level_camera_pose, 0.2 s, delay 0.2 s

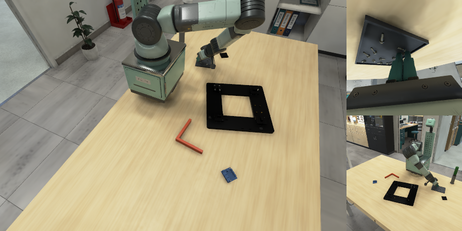R 159 722 1014, -32 77 56, -86 1 -51, 6. Camera 743, -1 79 61, 100 1 0
R540680503468577556414501449006

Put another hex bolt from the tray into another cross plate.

R542672500478581554407500463006
